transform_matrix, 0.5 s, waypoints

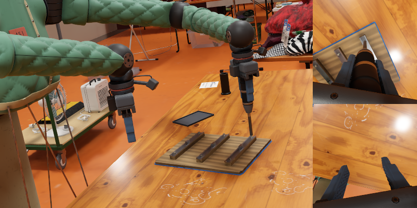R 600 -213 201, 0 0 -100, 50 -87 0, 60. L 837 185 173, 0 1 -100, 64 -77 -1, 35. Camera 1190 -1274 635, -41 87 -29, 91 38 -15
right matrix: 0.866 0.500 0.002 0.600 0.500 -0.866 -0.004 -0.213 0.000 0.004 -1.000 0.201; gripper: 0.060
left matrix: 0.771 0.637 0.001 0.837 0.637 -0.771 0.010 0.185 0.007 -0.007 -1.000 0.173; gripper: 0.035

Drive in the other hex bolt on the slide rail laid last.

right matrix: 0.866 0.501 0.002 0.599 0.501 -0.865 -0.003 -0.213 0.000 0.003 -1.000 0.202
left matrix: 0.770 0.638 -0.004 0.835 0.638 -0.770 0.010 0.184 0.003 -0.010 -1.000 0.167; gripper: 0.025
